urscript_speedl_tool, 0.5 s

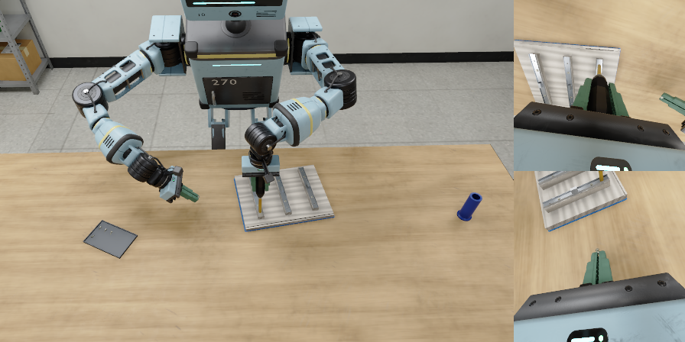R -209 1041 853, 68 73 2, 3 0 -100, 2. L 15 947 819, 1 100 1, -100 1 -4, 29. Base. Camera 1871, 0 73 68, 100 0 0

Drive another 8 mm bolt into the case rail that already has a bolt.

speedl(in_tool([0.000, 0.001, -0.001, 0.00, 0.00, 0.00]), a=5) # right
rq_move(255) # right
speedl(in_tool([-0.014, 0.022, -0.093, -0.25, 0.00, 0.00]), a=5) # left
rq_move(254) # left
set_base([0.000, 0.000, 0.000])
